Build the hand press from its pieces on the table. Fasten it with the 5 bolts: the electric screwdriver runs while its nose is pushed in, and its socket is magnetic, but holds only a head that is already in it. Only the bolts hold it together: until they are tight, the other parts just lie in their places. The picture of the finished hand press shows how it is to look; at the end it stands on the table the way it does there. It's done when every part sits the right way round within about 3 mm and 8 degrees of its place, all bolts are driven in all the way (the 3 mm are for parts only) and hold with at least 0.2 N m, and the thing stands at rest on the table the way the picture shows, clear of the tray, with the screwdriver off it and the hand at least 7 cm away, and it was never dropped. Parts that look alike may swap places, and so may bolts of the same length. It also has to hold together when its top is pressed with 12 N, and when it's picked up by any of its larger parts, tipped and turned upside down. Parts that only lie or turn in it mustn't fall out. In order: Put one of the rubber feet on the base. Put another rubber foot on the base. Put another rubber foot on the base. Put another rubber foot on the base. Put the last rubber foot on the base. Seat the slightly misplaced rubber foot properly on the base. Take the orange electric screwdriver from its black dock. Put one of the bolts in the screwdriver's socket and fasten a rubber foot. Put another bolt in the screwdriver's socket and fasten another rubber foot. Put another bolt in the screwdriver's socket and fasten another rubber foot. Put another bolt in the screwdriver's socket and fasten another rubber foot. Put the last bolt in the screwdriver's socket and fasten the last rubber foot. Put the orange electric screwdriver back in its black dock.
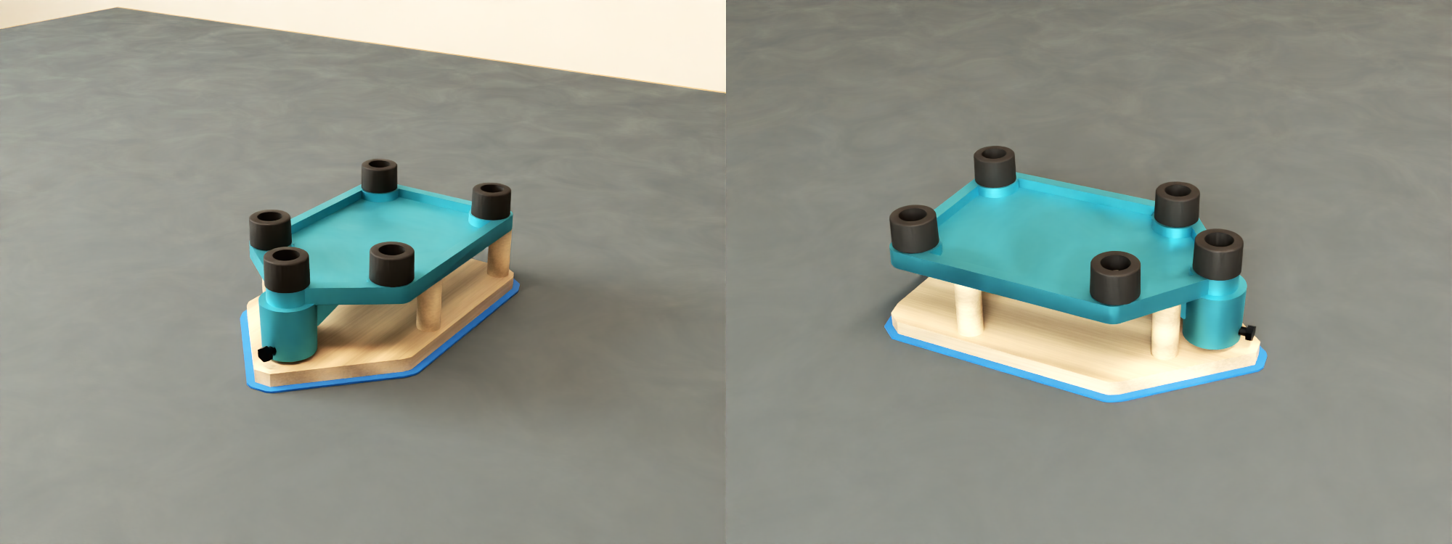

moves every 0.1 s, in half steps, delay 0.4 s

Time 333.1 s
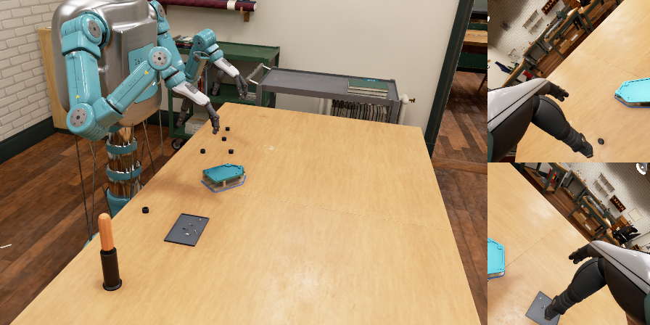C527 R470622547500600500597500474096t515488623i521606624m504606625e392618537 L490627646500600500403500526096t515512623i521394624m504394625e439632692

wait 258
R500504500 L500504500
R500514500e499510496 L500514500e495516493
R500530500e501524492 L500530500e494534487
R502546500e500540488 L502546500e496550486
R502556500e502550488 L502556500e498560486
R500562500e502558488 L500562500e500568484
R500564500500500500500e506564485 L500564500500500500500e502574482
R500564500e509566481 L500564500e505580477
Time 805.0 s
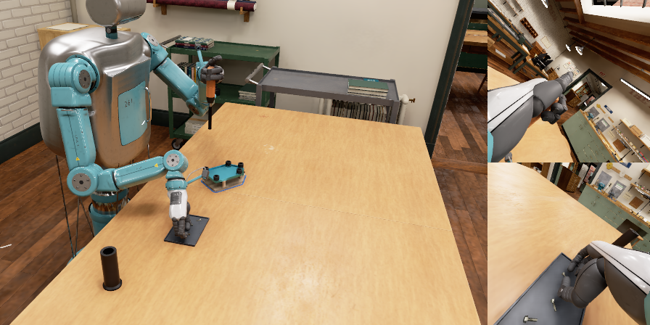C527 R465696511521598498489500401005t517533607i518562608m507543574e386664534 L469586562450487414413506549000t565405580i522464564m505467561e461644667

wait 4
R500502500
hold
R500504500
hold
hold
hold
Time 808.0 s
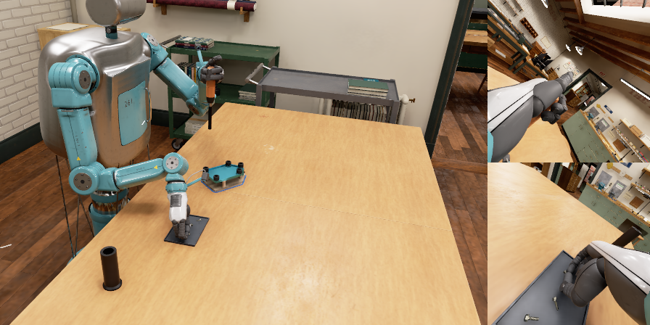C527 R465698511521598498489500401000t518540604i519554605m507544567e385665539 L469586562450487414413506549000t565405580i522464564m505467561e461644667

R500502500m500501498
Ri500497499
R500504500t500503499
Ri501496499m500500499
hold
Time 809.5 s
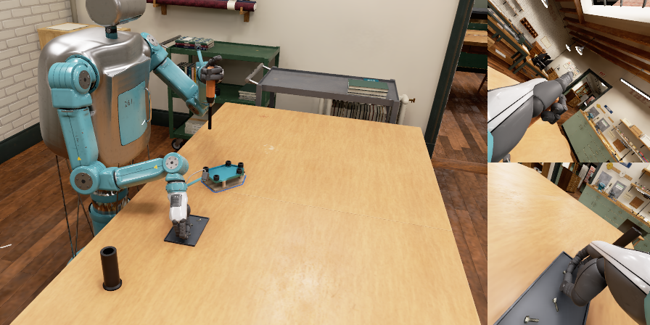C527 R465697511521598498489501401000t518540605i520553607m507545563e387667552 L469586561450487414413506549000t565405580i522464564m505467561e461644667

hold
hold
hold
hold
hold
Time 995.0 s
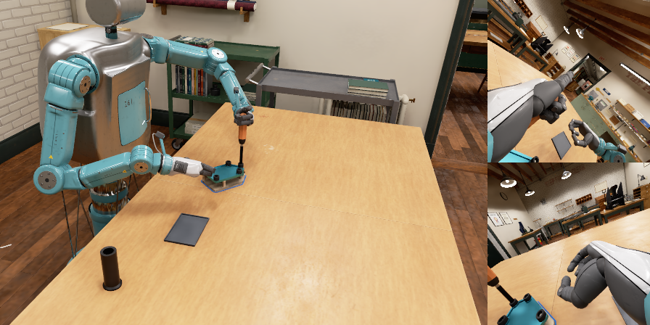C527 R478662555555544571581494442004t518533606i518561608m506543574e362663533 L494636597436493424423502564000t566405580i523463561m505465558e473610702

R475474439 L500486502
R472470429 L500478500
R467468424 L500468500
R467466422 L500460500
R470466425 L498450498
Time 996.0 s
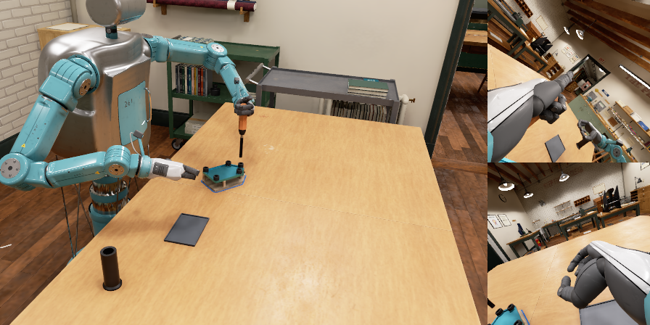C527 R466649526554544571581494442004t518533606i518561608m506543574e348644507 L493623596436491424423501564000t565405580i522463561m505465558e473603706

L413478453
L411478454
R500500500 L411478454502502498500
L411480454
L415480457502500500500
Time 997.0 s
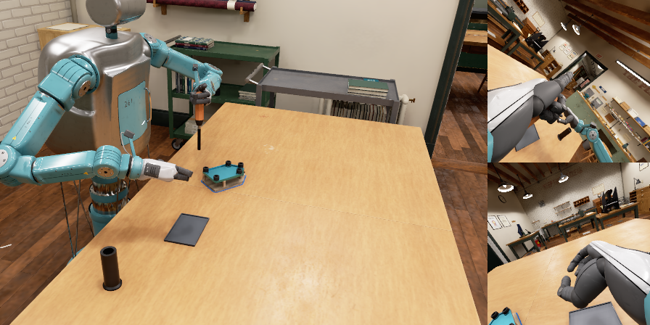C527 R463647520554544571581494442004t518533606i518561608m506543574e346639504 L455610576436493424424499565000t565404580i523463561m505465558e468625700

Lt498499500
L500498500502500500500t496498499
Lt496498499
hold
Lt496498499
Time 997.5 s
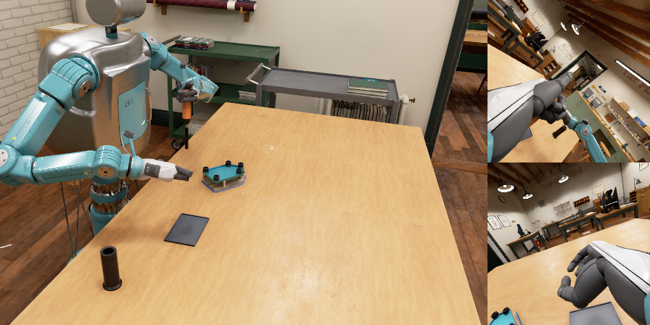C527 R463647520554544571581494442004t518533606i518561608m506543574e346639504 L447608572436493424423500564000t564404580i523463561m505465558e463637691

Lt496498499
L500500500t496498499
hold
Lt498500500
hold
hold
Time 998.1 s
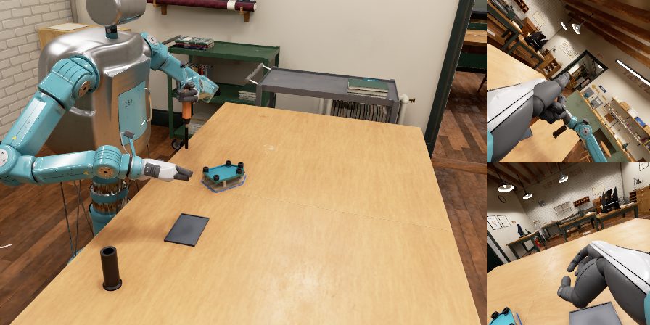C527 R463647520554544571581494442004t518533606i518561608m506543574e346639504 L447608572436493424423499564000t556400578i523463561m505465558e464637691

Lt499500500
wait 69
B500498500
B500492500
B500484500
B500475500
B500467500
B500460499
B500454499
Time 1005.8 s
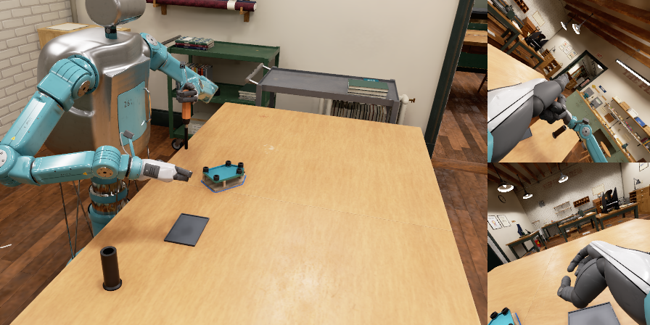C527 R463646517554544571581494442004t518533606i518561608m506543574e345639500 L446608569436493424423499564000t554400578i523463561m505465558e463637688

B500448500
B500443500
B500439499
B500436499
B500433500
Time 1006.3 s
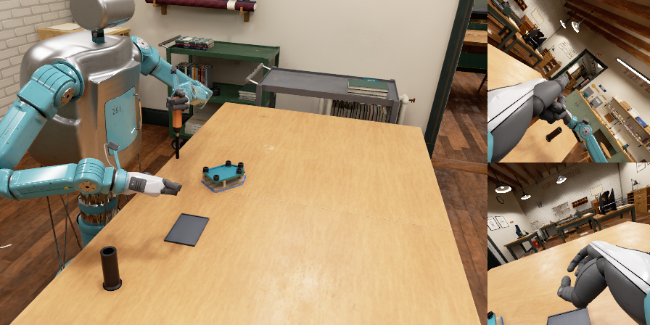C527 R457647498555544571581494442004t518533606i518561608m506543574e340639484 L441608549436493424424499564000t554400578i523463561m505465558e459637672

B500431500
B500430499
B500431499
B500432499
B500434500
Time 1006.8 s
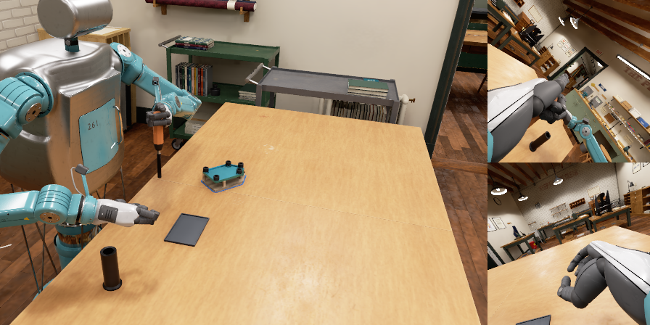C527 R448647463555544571581494442004t518533606i518561608m506543574e331639451 L432608515436493424424499565000t554400578i523463561m505465558e450637638

B500437500
B500441499
B500446499
B500452500
B500458500
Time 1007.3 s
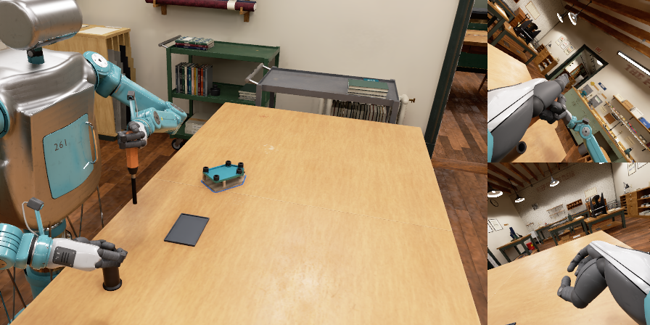C527 R437647423555544571581494442004t518533606i518561608m506543574e319639407 L421608475435493424424499565000t554400578i523463561m505465558e439637594

B500465500
B500472500
B500480500
B500488499
hold
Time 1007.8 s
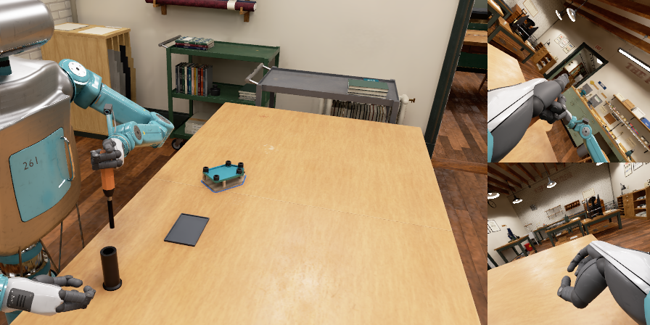C527 R430647398555544571581494441004t518533606i518561608m506543574e313639383 L414608450435493424424499565000t554400578i523463561m505465558e432637570

hold
hold
hold
hold
hold
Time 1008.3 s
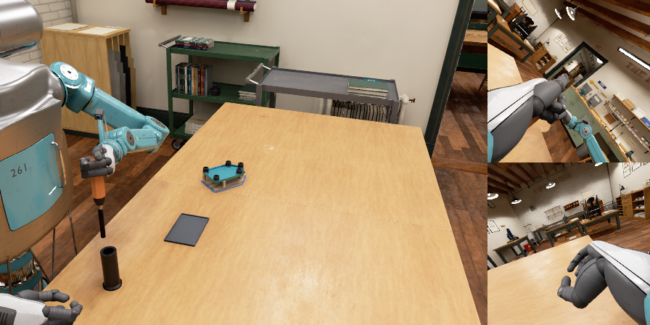C527 R429647393555544571581494441004t518533606i518561608m506543574e311639377 L413608444435493424424499565000t554400578i523463561m505465558e431637564

hold
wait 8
L499502504500506500500
L495506509502516498500
L497508510502522498500
L498506512500522500500
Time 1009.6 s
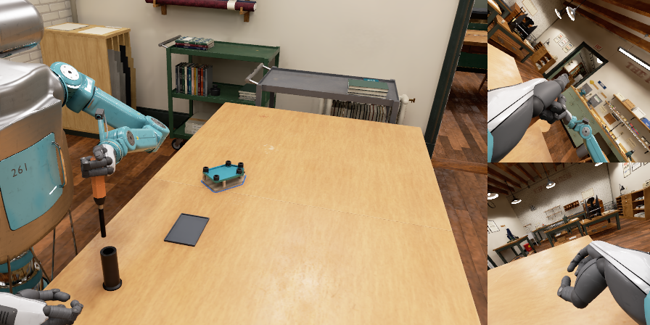C527 R429647393555544571581494441004t518533606i518561608m506543574e311639377 L413608444435493424424499565000t554400578i523463561m505465558e431637564

L501512510500516500500
L501520508
L501518504
L498510502
hold
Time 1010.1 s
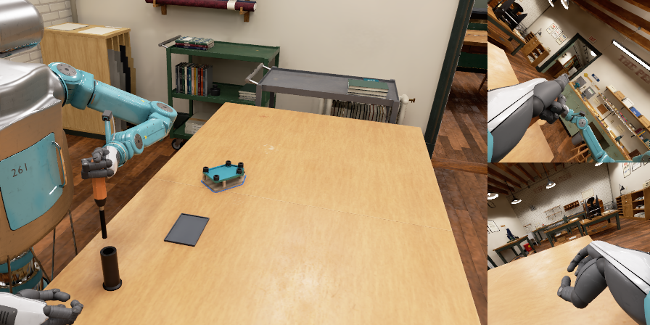C527 R429647393555544571581494441004t518533606i518561608m506543574e311639377 L411609447425493434434499575000t554400578i523463561m505465558e440619568

hold
hold
L500498500
hold
hold
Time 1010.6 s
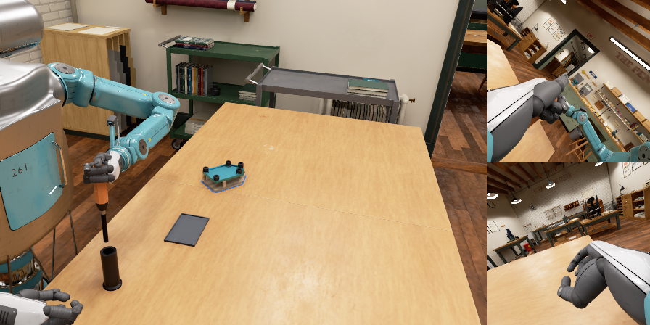C527 R429647393555544571581494441004t518533606i518561608m506543574e311639377 L411612448424493436436499577000t554400578i523463561m505465557e440618568

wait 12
L500504500
L498510500502500498500
L498516498
L498520498502500498500
L498524500
L498526502
L500524502
L500524500
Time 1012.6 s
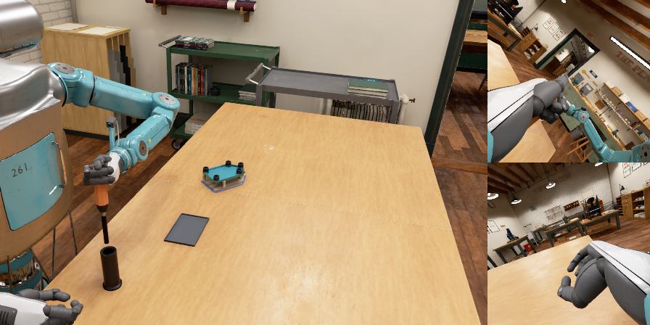C527 R429647393555544571581494441004t518533606i518561608m506543574e311639377 L411614448424494436436499577000t554400578i523463561m505465557e440618568

L498524498
L498526500
L500536500
L500546500502500498500
L500552500
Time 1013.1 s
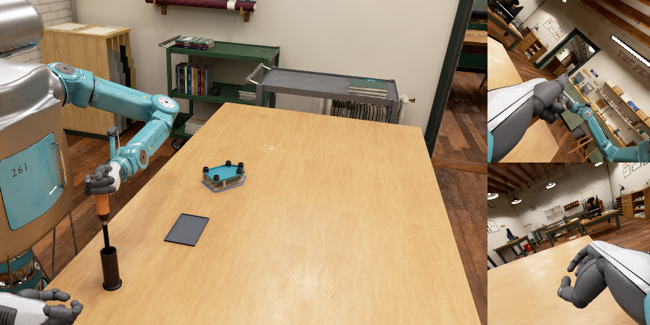C527 R429647393555544571581494441004t518533606i518561608m506543574e311639377 L411621448424494436436499577000t554400578i523463561m505465558e439621568

L500552500
L500548500
L500540500
L500528500
L500518500
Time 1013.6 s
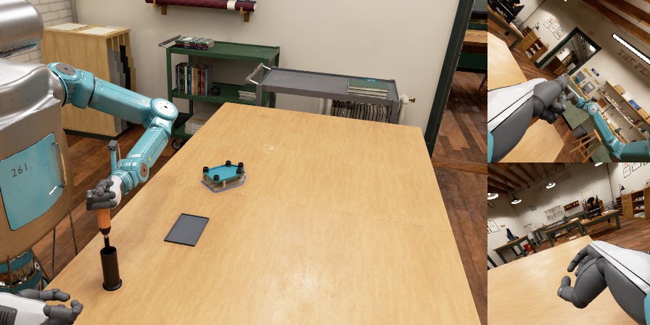C527 R429647393555544571581494441004t518533606i518561608m506543574e311639377 L411631448424495436436499577000t554400578i523463561m505465558e438624567

L500510498
hold
L500500500
hold
hold
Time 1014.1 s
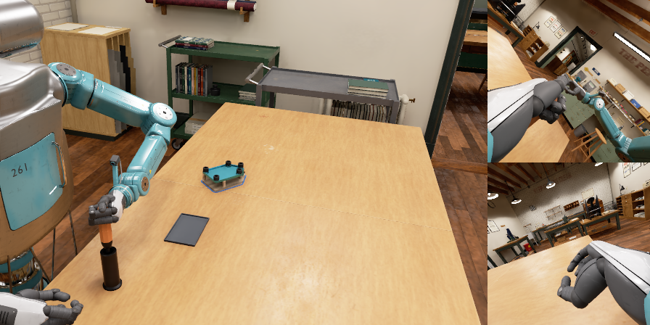C527 R429647393555544571581494441004t518533606i518561608m506543574e311639377 L411641448424495436436499577000t554400578i523463561m505465557e437627565

L500498500
hold
L500502500
L500504500
L500506500
L500508500
L500510500
L500510500
L500510500
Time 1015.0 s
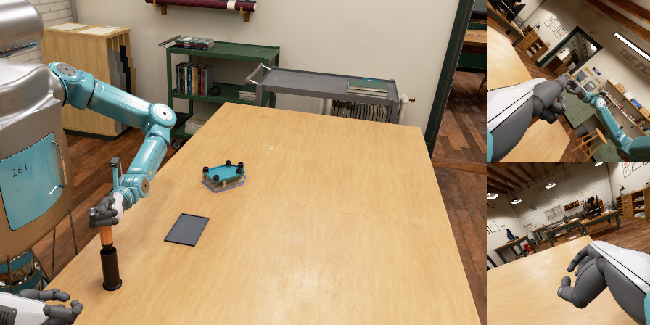C527 R429647393555544571581494441004t518533606i518561608m506543574e311639377 L411642448424495436436499577000t554400578i523463561m505465558e437627565

L498510500
L498508500
L500506500
L500504500
L500502500
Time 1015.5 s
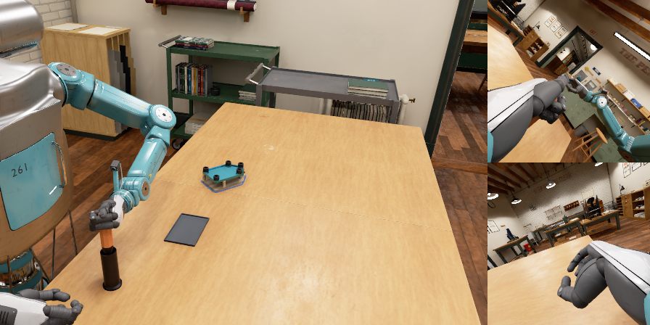C527 R429647393555544571581494441004t518533606i518561608m506543574e311639377 L411644448424495436436499577000t554400578i523463561m505465557e436628565

hold
hold
L500500500
hold
hold
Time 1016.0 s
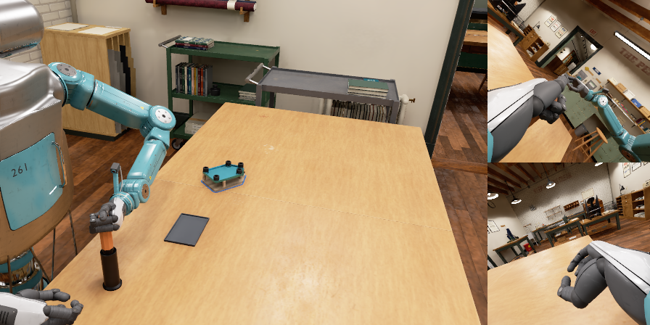C527 R429647393555544571581494441004t518533606i518561608m506543574e311639377 L411646448424495436436499577000t554400578i523463561m505465557e436628565

hold
L500500500500500502500i500498495m501497495
Lt502501500i499498507m501498508
Lt507502501i499486529m500487533
Lt510504502i500466541m500460550
Lt507503501i504456534m500454540
Lt504502501i504469516
Li500485504m500483506
Lm500493503
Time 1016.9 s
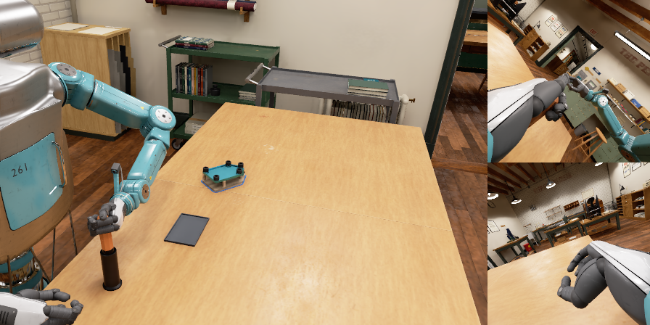C527 R429647393555544571581494441004t518533606i518561608m506543574e311639377 L411646448423494436436499577000t560402579i521452589m505454590e436628564

hold
L498496502m500499500
L499492506
L499488508
L497484510
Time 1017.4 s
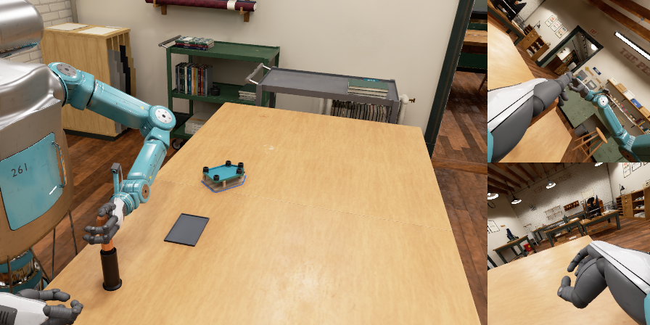C527 R429647393555544571581494441004t518533606i518561608m506543574e311639377 L411646448424494436436499577000t564404580i523420605m505416611e436628564

L497472506
L501458504
L502448500
L500444500
L498450500
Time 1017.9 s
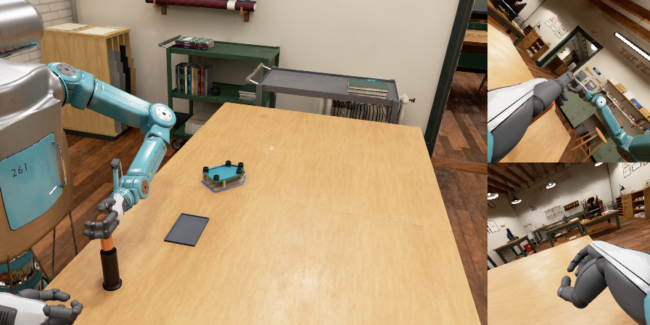C527 R429647393555544571581494441004t518533606i518561608m506543574e311639377 L410642450424494436436499577000t564404580i523420605m505416611e436627567

L500456500
L502468500
L500478500
L500488500
hold
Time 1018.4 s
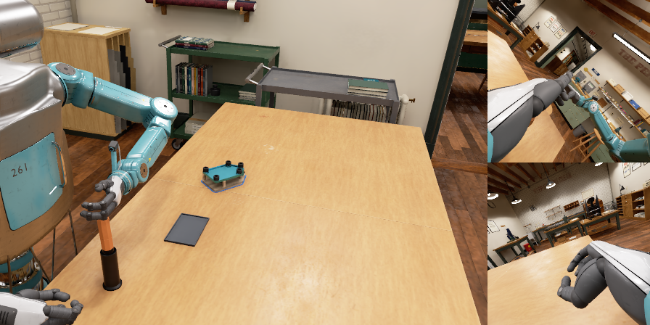C527 R429647393555544571581494441004t518533606i518561608m506543574e311639377 L410630450424495436436499577000t564404580i523420605m505416611e437623569

L500500500
hold
hold
hold
hold
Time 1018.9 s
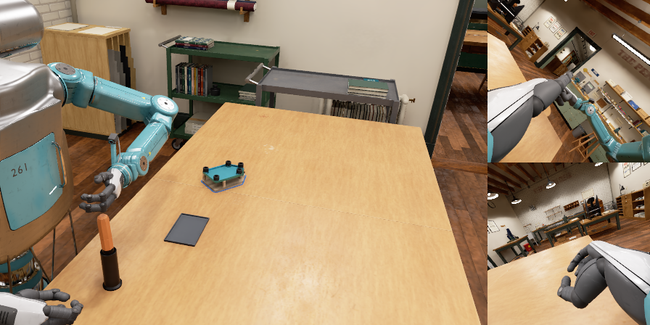C527 R429647393555544571581494441004t518533606i518561608m506543574e311639377 L411626450424494436436499577000t564404580i523420605m505416611e438621570

hold
hold
hold
hold
hold
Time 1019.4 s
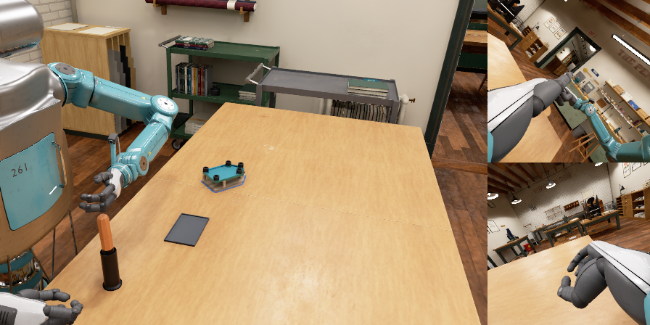C527 R429647393555544571581494441004t518533606i518561608m506543574e311639377 L410626450424494436436499577000t564404580i523420605m505416611e438621570

done
